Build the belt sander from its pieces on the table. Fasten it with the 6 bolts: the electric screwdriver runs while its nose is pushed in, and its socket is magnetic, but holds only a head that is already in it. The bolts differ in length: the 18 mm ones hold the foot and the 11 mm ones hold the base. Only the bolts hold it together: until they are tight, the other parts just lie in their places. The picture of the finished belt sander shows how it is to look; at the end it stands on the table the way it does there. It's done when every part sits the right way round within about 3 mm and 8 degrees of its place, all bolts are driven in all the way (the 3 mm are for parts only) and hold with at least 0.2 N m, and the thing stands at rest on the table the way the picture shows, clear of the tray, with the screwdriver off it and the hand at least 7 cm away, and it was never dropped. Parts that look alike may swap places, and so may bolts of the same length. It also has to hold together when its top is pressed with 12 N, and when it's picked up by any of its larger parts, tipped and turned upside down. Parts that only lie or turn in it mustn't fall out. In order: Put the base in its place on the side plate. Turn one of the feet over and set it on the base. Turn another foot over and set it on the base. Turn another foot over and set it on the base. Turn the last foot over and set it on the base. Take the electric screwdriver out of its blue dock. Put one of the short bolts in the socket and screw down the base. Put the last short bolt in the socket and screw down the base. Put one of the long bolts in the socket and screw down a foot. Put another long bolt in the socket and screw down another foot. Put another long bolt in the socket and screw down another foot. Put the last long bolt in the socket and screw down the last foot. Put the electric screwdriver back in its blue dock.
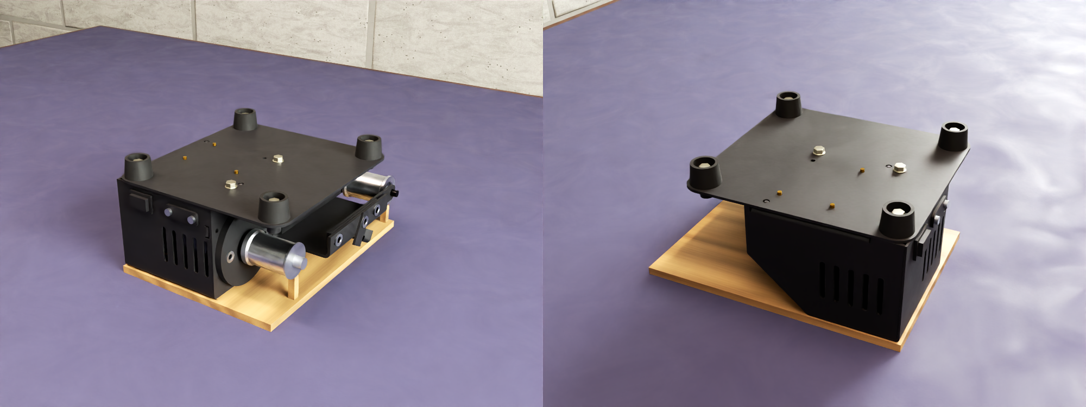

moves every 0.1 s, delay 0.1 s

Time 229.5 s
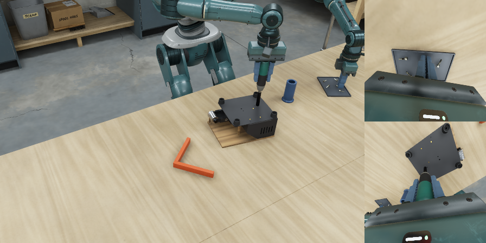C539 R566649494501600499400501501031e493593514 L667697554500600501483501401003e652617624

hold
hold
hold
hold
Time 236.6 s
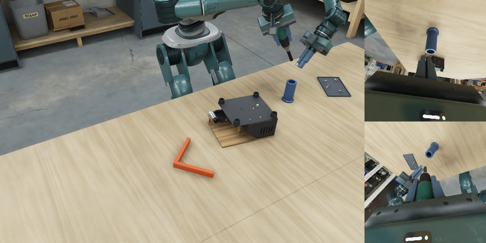C539 R590630529549583528413548509031e490598513 L610664540443576469548500412003e654615632

R503505504 L497499499
R501503501
hold
R500500500
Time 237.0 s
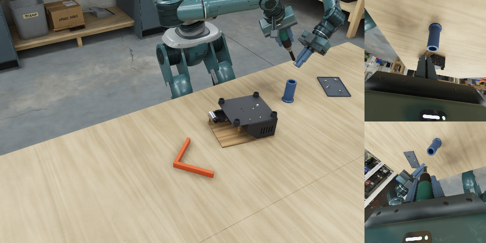C539 R592632531550582529414550509031e490599513 L609663540442575468549501413003e654615632

R500499500
Re499497500
hold
hold
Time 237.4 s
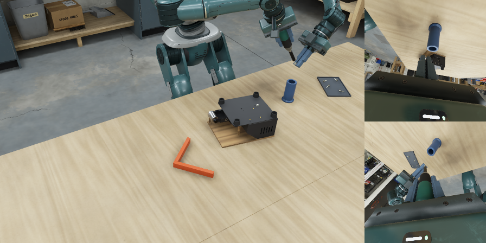C539 R592632531550582528414549509031e490598513 L609663540442575468549501413003e654615632

hold
hold
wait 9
R501502501501500499500
R502506502502500497500
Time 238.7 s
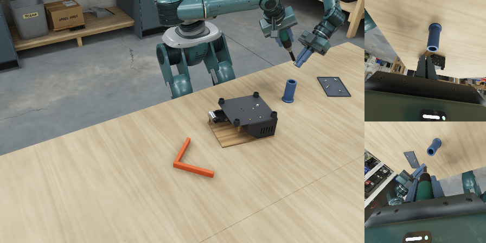C539 R592633531550582529414550509031e490598513 L609663540442575468549501413003e654615632

R502508502502500496500
R501508502502500497500
R501506502501500498500 L500499500
R502504501
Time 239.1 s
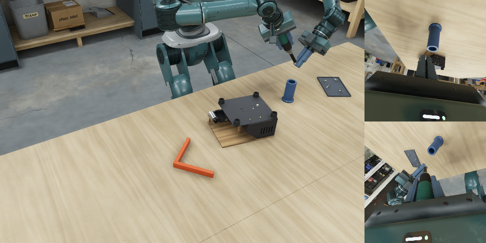C539 R593636531554579531416553511031e489602512 L609663540442575468549501413003e654615632

R501502501
R499501502
R499502501 L500500500
R500502499
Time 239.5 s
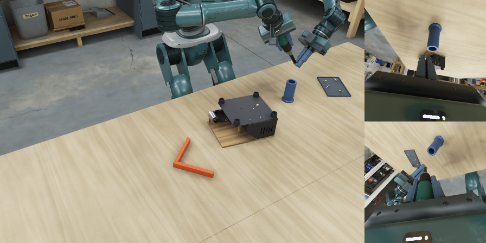C539 R593637532554578531416554511031e489602512 L609663540442575469549501413003e654615632

R501502498
R503500500
R503499501
R502500502500500499500
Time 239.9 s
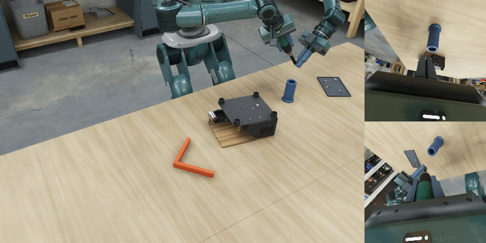C539 R593637531553579531416553510031e490602512 L610663540442575469549501413003e654615632

R501501502
R500502502
R501502501
R502503501
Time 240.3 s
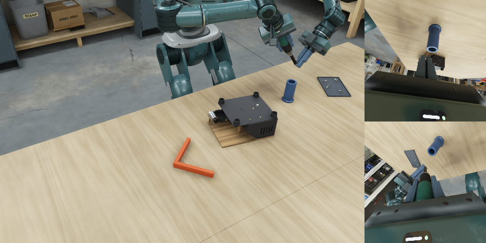C539 R593638532554578531416554510031e489603512 L610664540442576469549501413003e654615632

R503503502
R503503503
R503504503
R503504503
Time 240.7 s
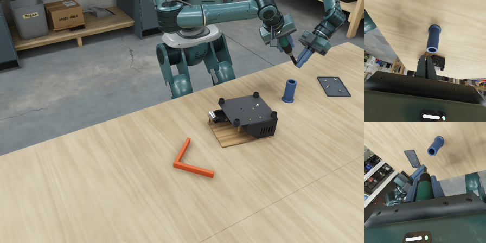C539 R594638532554578531416554510031e490603512 L610664540443576469549501413003e654615632

R503504502
hold
hold
hold
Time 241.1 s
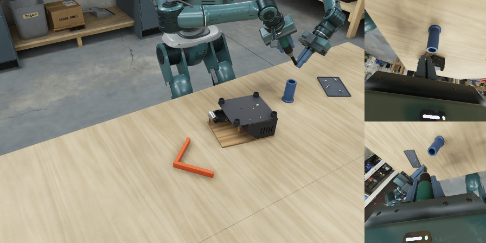C539 R594639532554578531416554510031e490603512 L610664540443576469549501413003e654615632

R500500501
R498497500
R498496500
R499497500
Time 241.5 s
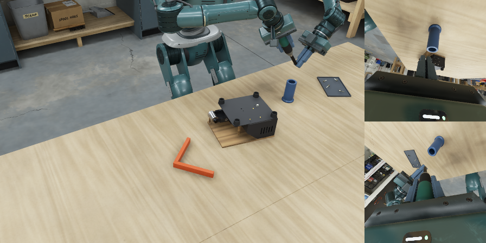C539 R594638532554578531416554510031e490603512 L609663540442575469549501413003e654615632

hold
hold
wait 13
L500501500500499500514
L500501500500499500513
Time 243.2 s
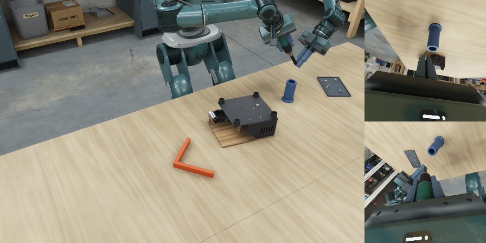C539 R594638532554578530416554510031e490603512 L609663540442575468549501413003e654615632

L500500500500500500500
hold
hold
R498498499 L501499501
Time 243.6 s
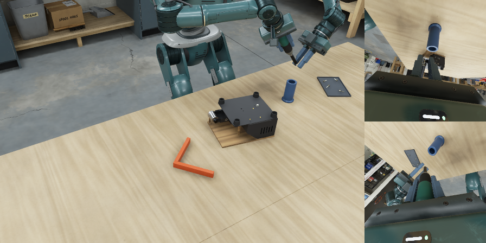C539 R594638532554578531416554510031e490603512 L609663540442575468549501413016e654615632

R497495498 L503498501500501499500
R494492496 L508498502500502498500
R491491494499500501500 L514500502499504495500
R486491489498500503500 L523504503499507491500
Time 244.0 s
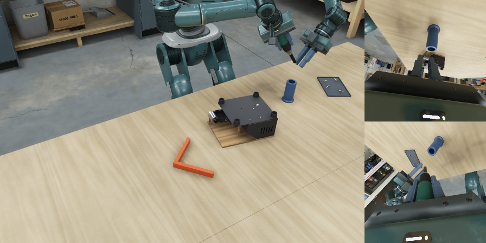C539 R591635530554579531416553510031e488602512 L613663540444577470546499411016e654614633

R481491483497500505500 L531509503499510487500
R477494476496500508500 L538515502499514483500
R473498472494500511500e492485501 L543520502499518481500
R469502468492500513500 L547522502500520480500
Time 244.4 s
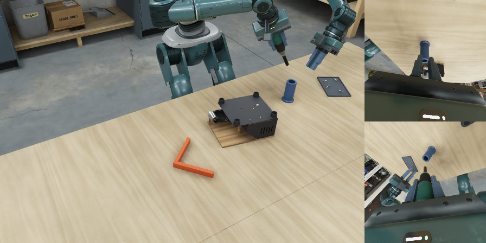C539 R581633521544586525410544507031e484597512 L629669541458588478526488404016e654613629

R466503466491500514500 L548522503502520479500
R465504465492500514500 L548521502503521480500e496495482
R465504465492500514500e495489502 L548520502503521481500
R467504465491500515500 L546520503504520482500
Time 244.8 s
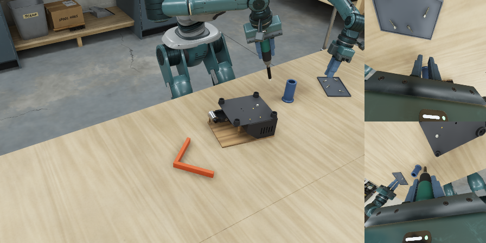C539 R567635506525596514403524503031e480593513 L650678542480598491491489401016e652612622

R469502466491500514500 L540519503505519484500
R472509469492500513500 L532520503505515488500
R476510473493500511500 L524516501503511491500
R482510482495500508500 L515512501502507494500
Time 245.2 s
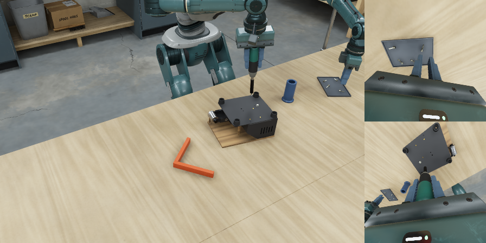C539 R555638493506600503400506501031e480590513 L664686543498600500467499405016e649614616

R488510489497500505500 L507508501
R494509494 L503503500500501499500
R498507497499500501500
R500503499
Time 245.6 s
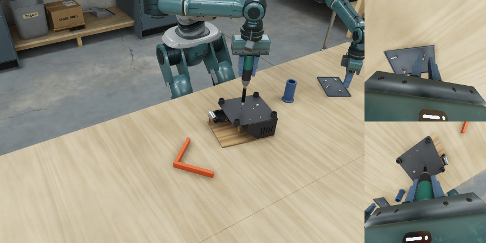C539 R551642490501600500400501501031e480591513 L666688544500600501464501407016e649614615

L499500500
hold
hold
L500500500
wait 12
R499500500 L500500500500500500497
L500502500
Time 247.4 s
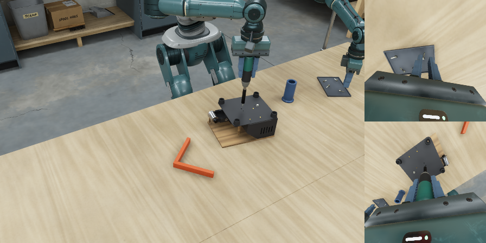C539 R551642490501600499400501501031e480592513 L666688544500600501464501407016e649614615

R499501500 L500505500
R499503499 L500509501
R499505499 L500512501
R499504500 L501513501
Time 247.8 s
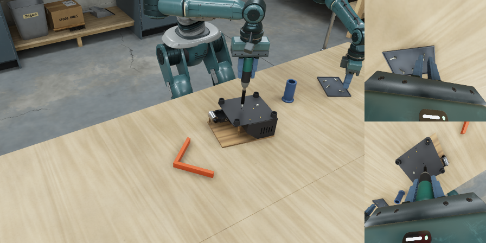C539 R551644489501600499400501501031e479592513 L666691544500600501464501407013e648616614

R500503501 L501512501
R500501500 L500510501
L500508500
L500505500
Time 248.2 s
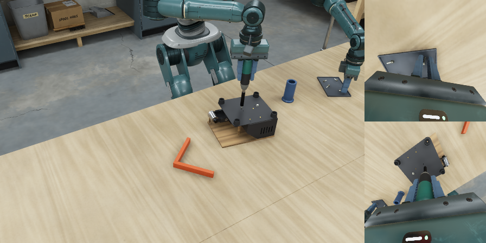C539 R551645489501600499400501501031e479593513 L666696544500600501464501407013e647619614

hold
L500501500
L500501500501500500487
hold
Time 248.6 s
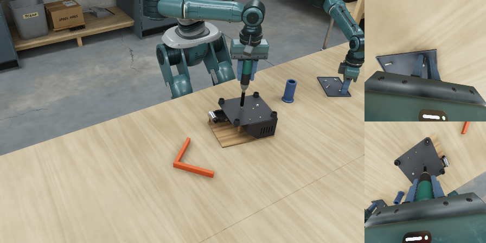C539 R551645489501600499400501501031e479593513 L666697544500600501464501407013e647619613

hold
hold
hold
hold
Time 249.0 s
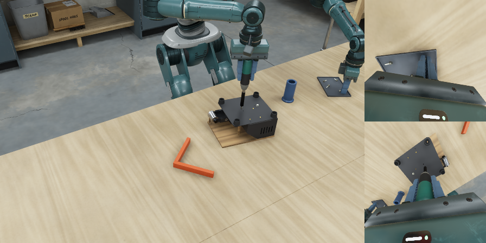C539 R551645489501600499400501501031e479593513 L666697544500600501464501407003e647619613

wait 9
R500501500
R500503500
R500506500
R501506500
